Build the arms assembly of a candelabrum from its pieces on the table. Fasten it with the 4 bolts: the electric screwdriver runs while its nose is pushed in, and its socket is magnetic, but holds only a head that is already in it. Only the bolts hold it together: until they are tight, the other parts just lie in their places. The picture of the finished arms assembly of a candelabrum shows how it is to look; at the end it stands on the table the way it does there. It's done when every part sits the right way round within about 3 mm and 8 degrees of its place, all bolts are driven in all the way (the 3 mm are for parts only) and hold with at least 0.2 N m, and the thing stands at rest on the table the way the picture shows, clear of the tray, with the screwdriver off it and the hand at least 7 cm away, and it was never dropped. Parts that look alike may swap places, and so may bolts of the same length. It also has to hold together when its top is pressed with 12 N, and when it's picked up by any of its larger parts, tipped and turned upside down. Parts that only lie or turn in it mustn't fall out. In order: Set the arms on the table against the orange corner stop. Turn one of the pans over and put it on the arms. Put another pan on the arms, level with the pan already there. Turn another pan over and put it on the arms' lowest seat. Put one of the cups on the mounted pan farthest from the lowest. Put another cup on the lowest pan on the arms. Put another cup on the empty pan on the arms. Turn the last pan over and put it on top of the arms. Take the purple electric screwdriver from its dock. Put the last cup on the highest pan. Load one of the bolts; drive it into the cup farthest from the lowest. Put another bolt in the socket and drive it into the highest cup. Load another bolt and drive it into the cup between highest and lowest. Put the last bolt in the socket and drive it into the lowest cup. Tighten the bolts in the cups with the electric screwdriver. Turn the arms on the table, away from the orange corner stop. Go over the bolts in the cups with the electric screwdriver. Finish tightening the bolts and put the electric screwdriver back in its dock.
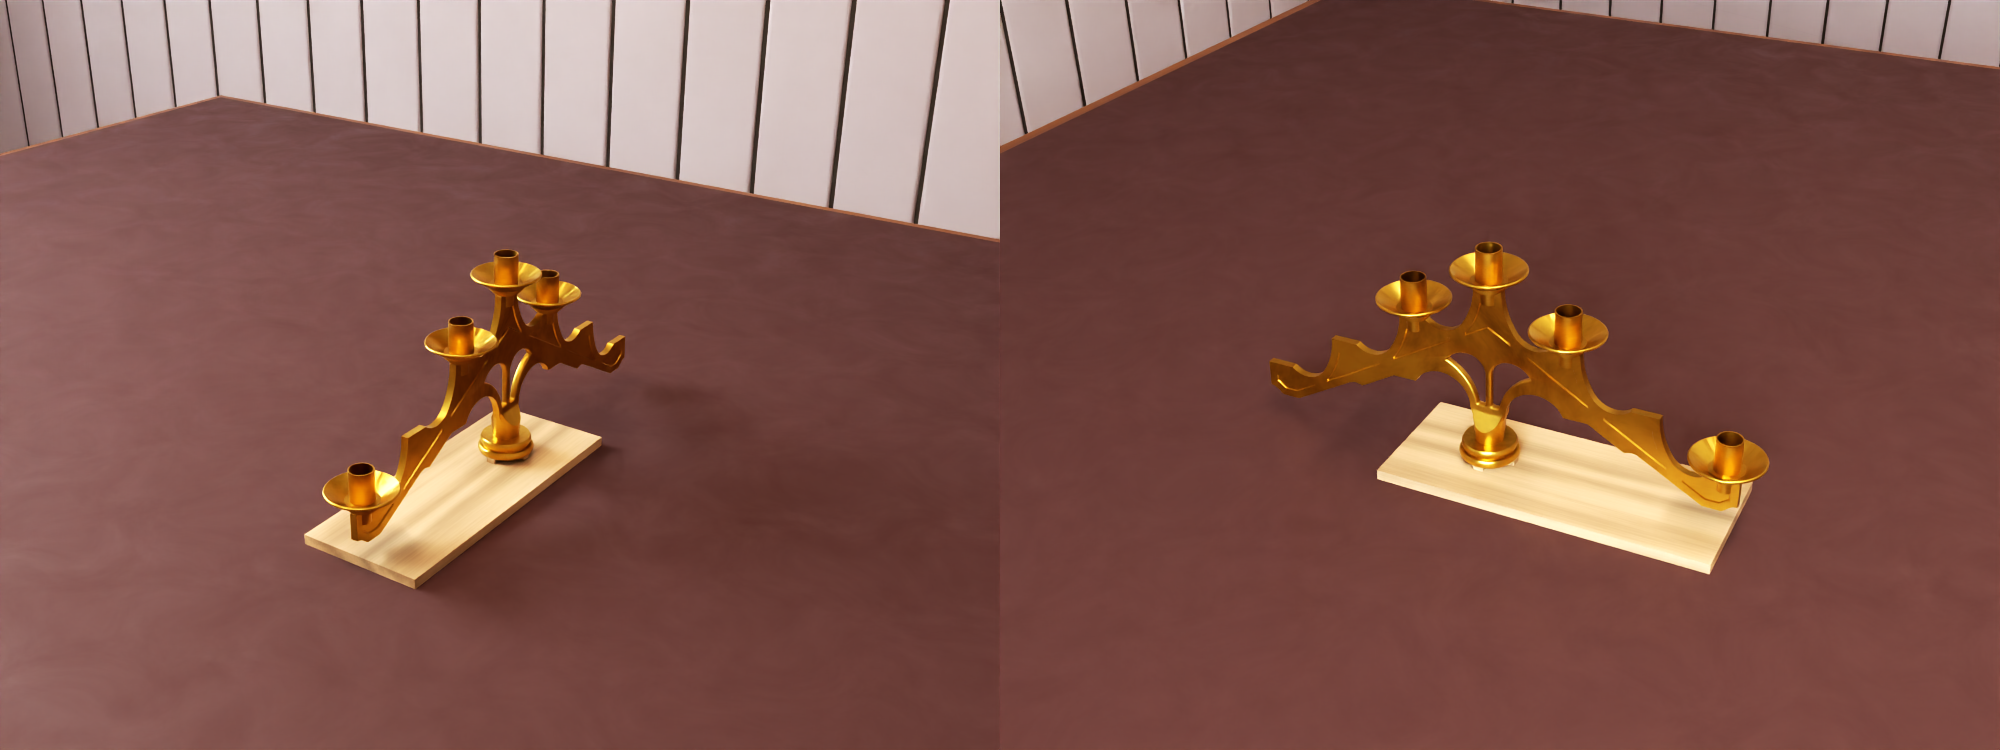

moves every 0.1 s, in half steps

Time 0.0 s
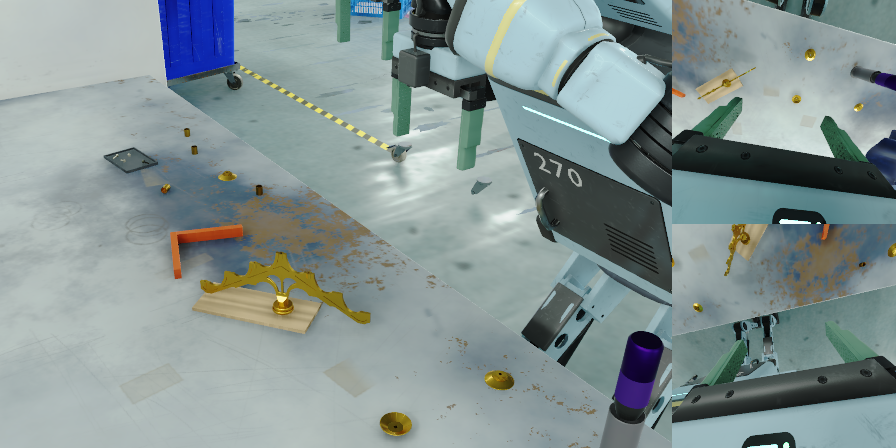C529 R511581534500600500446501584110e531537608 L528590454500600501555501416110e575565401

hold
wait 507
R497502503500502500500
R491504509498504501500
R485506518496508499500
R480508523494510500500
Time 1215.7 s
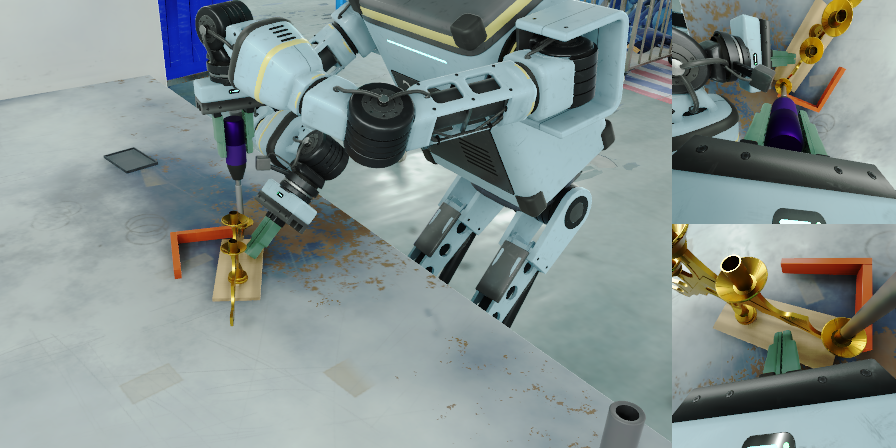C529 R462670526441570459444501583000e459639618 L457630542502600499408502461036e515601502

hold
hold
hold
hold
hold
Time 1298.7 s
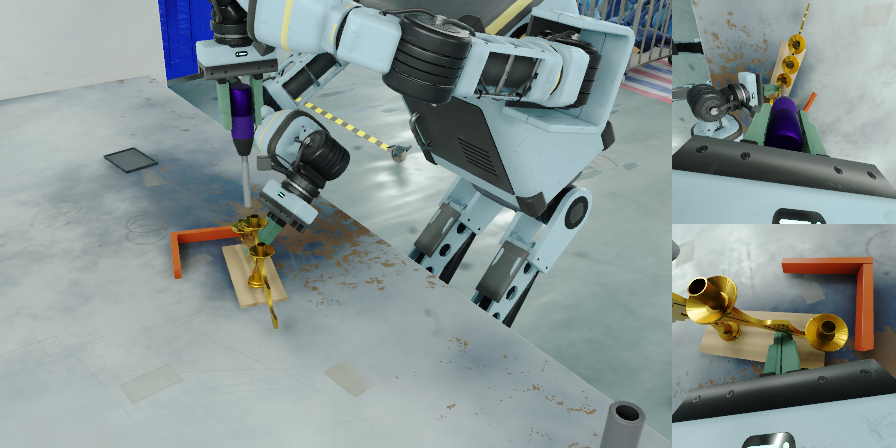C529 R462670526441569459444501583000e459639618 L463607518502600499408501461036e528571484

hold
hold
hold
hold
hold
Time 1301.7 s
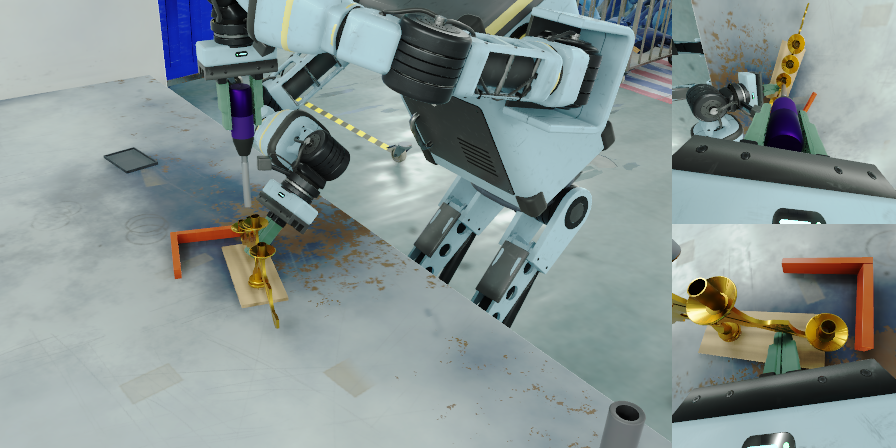C529 R462670526441569459444501583000e459639618 L463607518502600499408501461036e528571484

hold
hold
hold
hold
hold
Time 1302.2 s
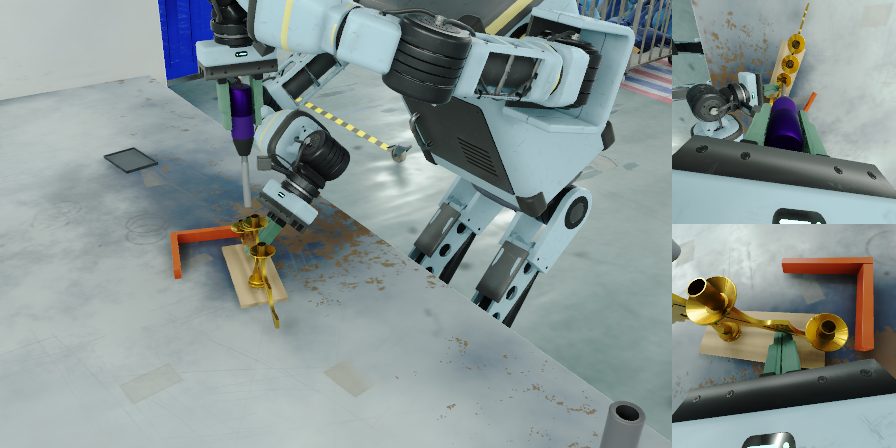C529 R462670526441569459444501583000e459639618 L463607518502600499408501461036e528571484

hold
hold
hold
hold
hold
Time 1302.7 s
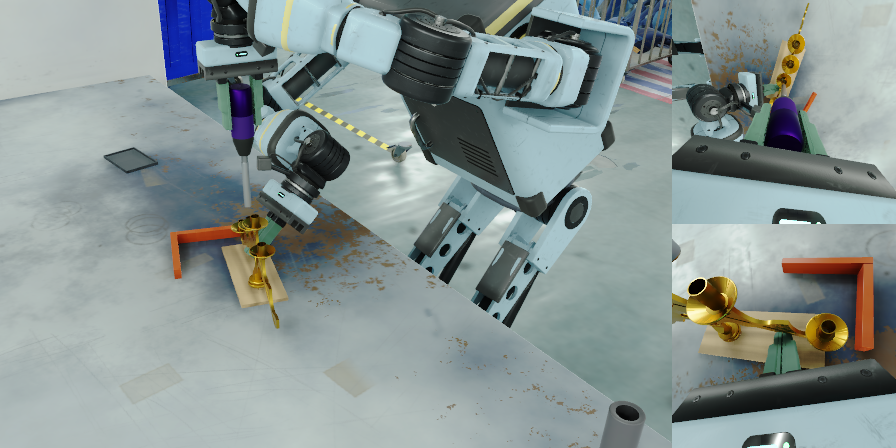C529 R462670526441569459444501583000e459639618 L463607518502600499408501461036e528571484

hold
hold
hold
hold
hold
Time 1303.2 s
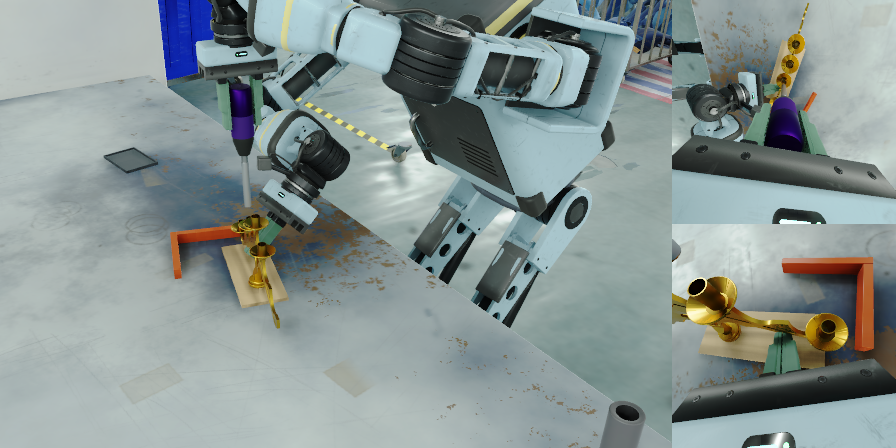C529 R462670526441569459444501583000e459639618 L463607518502600499408501461036e528571484

hold
L499502496
L501506496
L500510494
L501514491
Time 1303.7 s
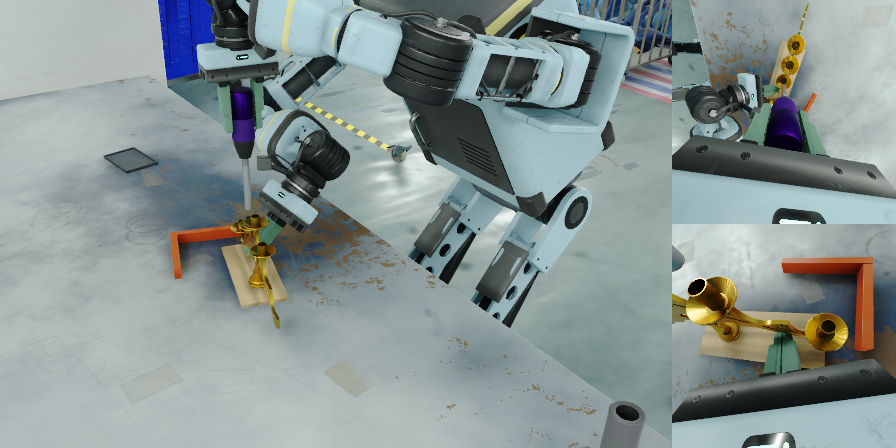C529 R462670526441569459444501583000e459639618 L463608517502600499408501461036e529572483

L501514491
L501510496
L499506498
L497502499
hold
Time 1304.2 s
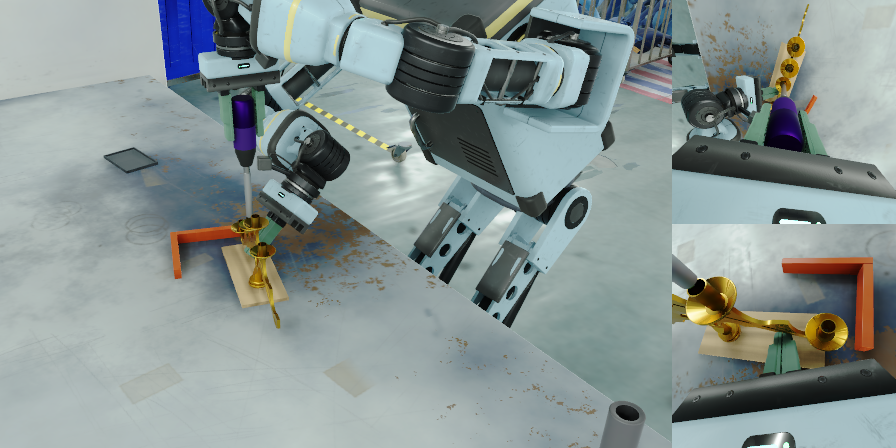C529 R462670526441569459444501583000e459639618 L464611516502600499408501461036e529573482

hold
hold
Le494532500
Re505500503
hold
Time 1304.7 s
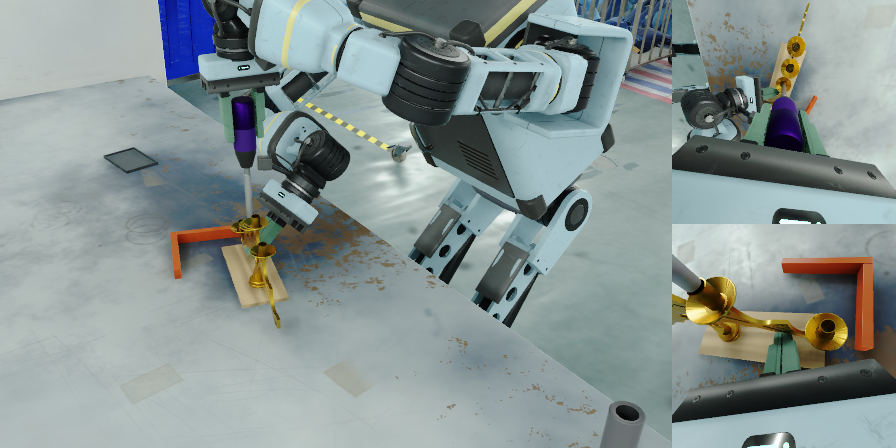C529 R462670526441569459444501583000e459640617 L464612516502600499408501461036e528577482

L498496501
hold
hold
L498500501
hold
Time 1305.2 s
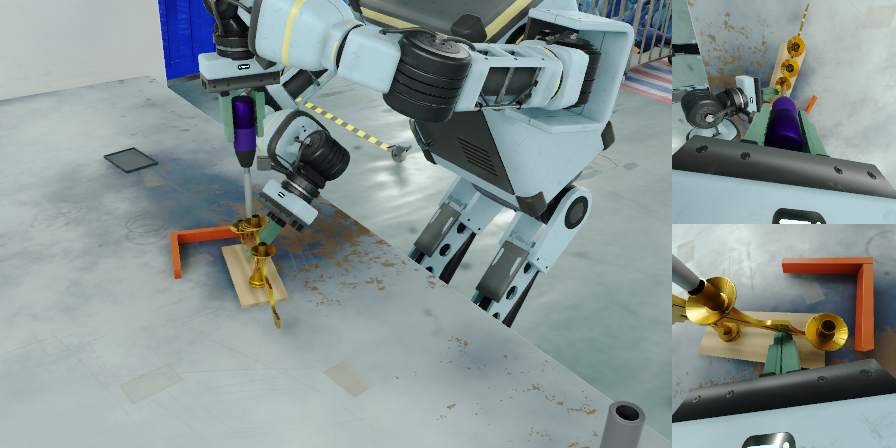C529 R462670526441569459444501583000e459639618 L464612516502600499408501461036e528576482

hold
L497500499
hold
L497502499
hold
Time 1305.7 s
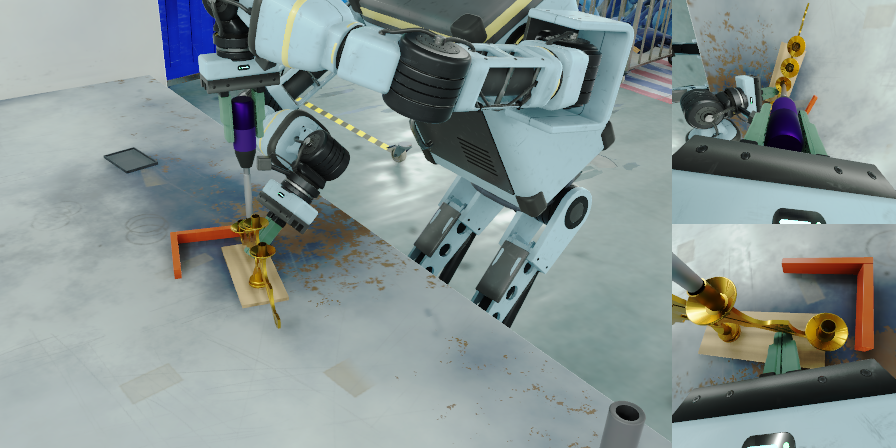C529 R462670526441569459444501583000e459639618 L464612516502600499408501461036e528576482

hold
L497500499
L499500498
L499502498
hold
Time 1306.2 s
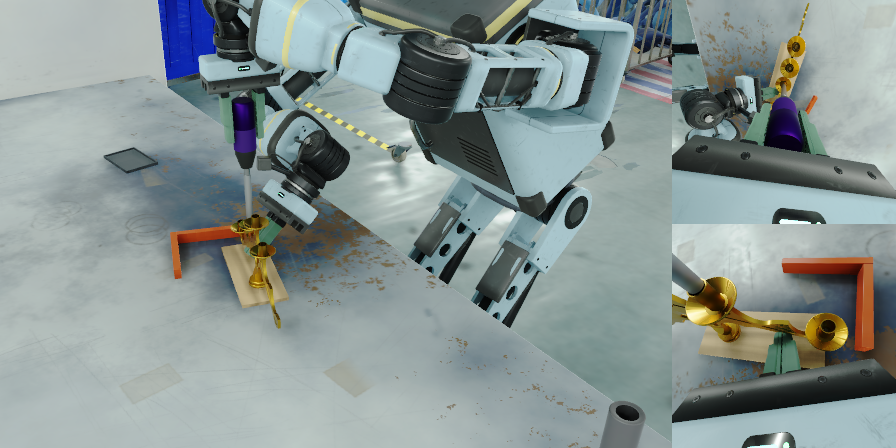C529 R462670526441569459444501583000e459639618 L464612516502600499408501461036e528577482

L498502501
L497500499
hold
L497500499
L498502501
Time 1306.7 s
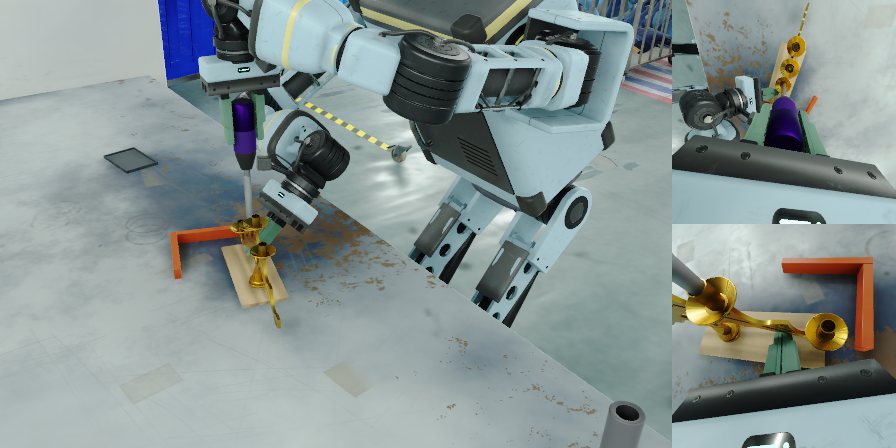C529 R462670526441569459444501583000e459639618 L464613516502600499408501461036e528577482

hold
hold
L497502499
hold
hold
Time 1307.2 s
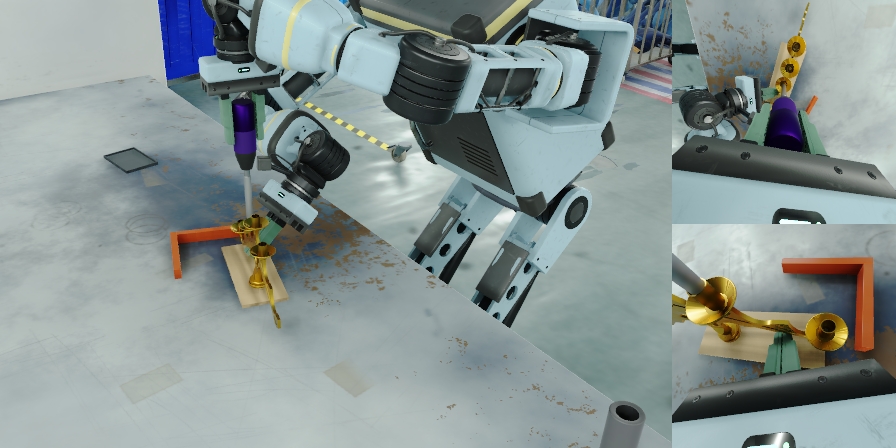C529 R462670526441569459444501583000e459639618 L464613516502600499408501461036e528577482

hold
hold
L497500499
L497504499
L497508499
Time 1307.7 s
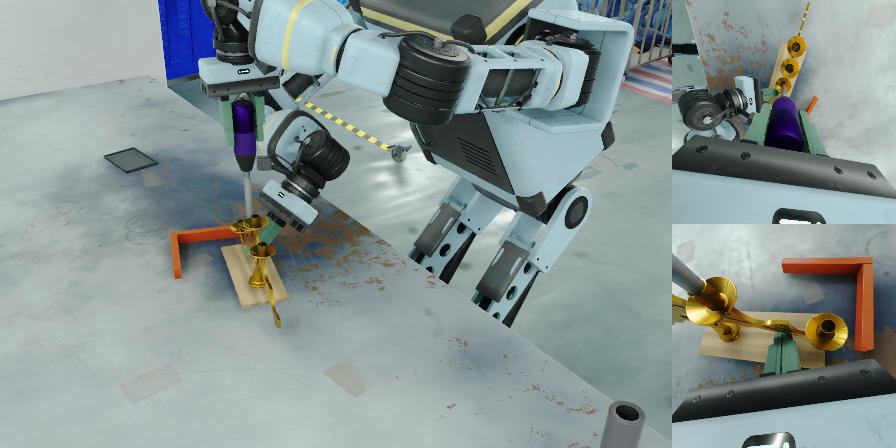C529 R462670526441569459444501583000e459639618 L464614516502600499408502461036e528577482

L498512501
L500512500
L499508498
hold
hold
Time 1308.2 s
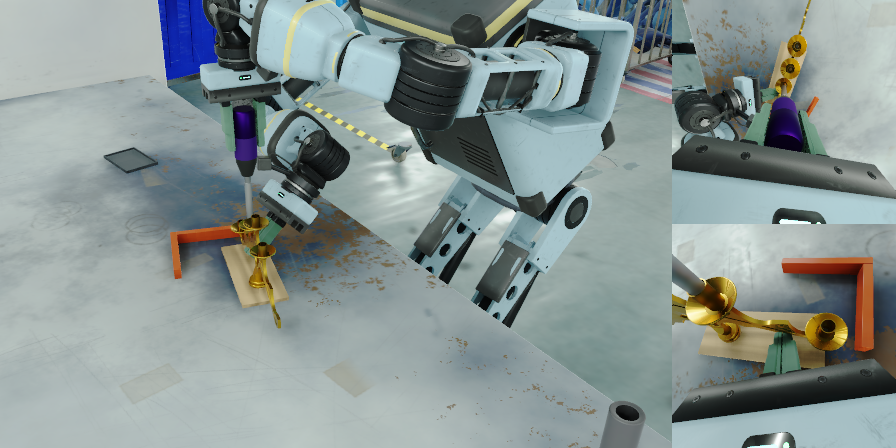C529 R462670526441569459444501583000e459639618 L464616516501600499408501461036e529579481

hold
L497504499
hold
Le492534503
L497502499
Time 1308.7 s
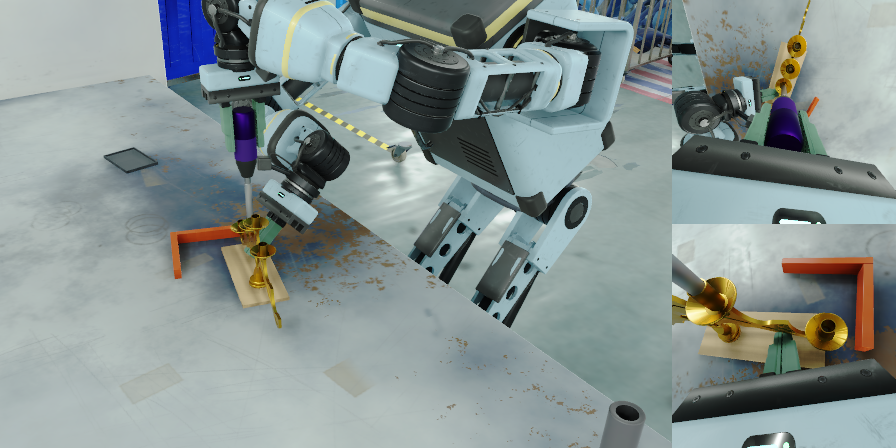C529 R462670526441569459444501583000e459639617 L464616516502600499408501461036e528581482

L497500499
hold
L498502501
L498502501
hold
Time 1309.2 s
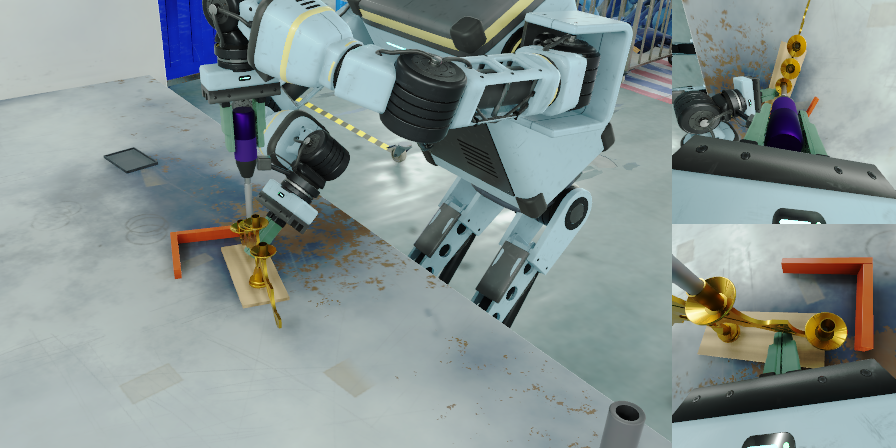C529 R462670526441569459444501583000e459640617 L464616516502600499408501461036e527583482

hold
hold
hold
hold
hold
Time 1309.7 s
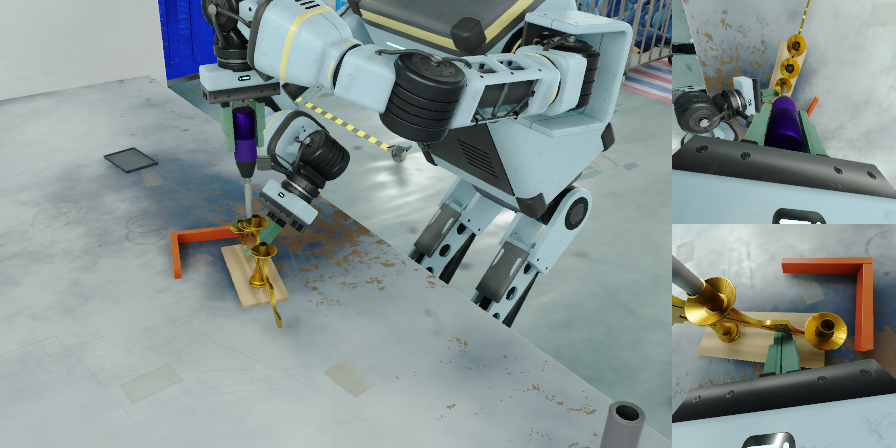C529 R462670526441569459444501583000e459640617 L464616517502600499408501461036e527583482

hold
hold
hold
hold
hold
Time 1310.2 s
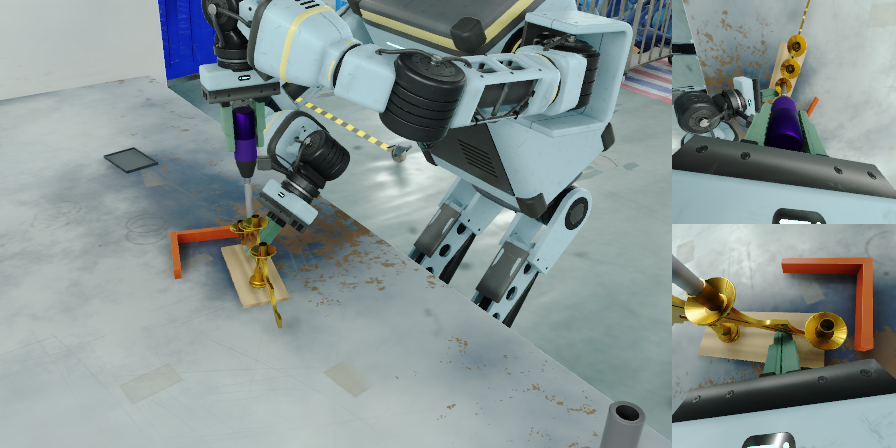C529 R462670526441569459444501583000e459640617 L464616516502600499408501461036e527583482

hold
L497502499
hold
hold
hold
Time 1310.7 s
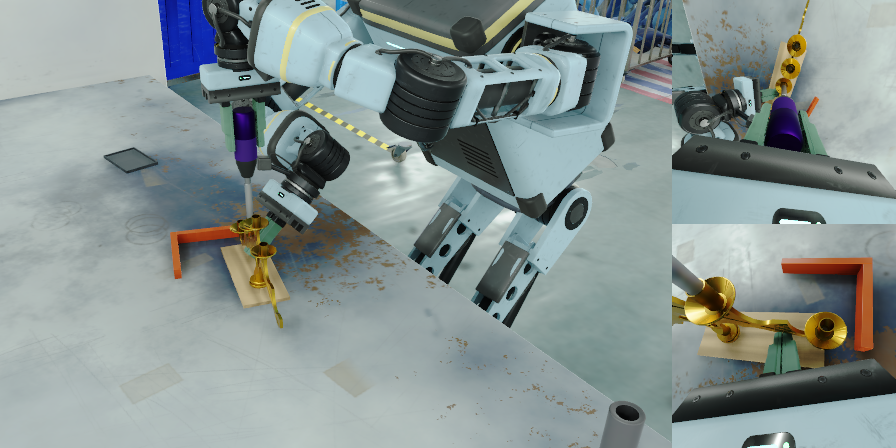C529 R462670526441569459444501583000e459640617 L464616517502600499408501461036e527583482

hold
hold
hold
hold
hold
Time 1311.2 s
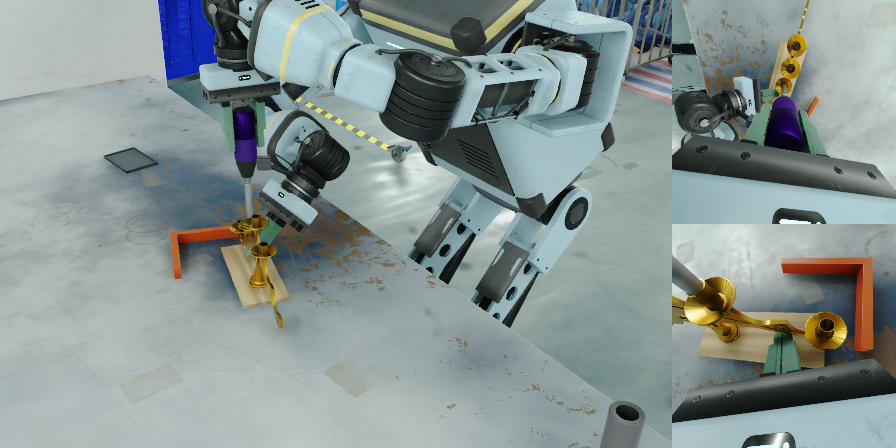C529 R462670526441569459444501583000e459640617 L464616516502600499408501461036e527583482

hold
hold
hold
hold
hold
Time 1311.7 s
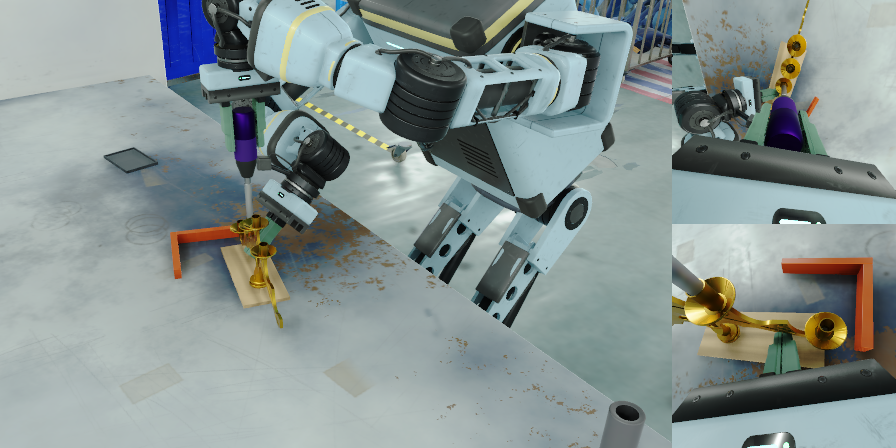C529 R462670526441569459444501583000e459640617 L464616516502600499408501461036e527583482

hold
hold
hold
hold
hold
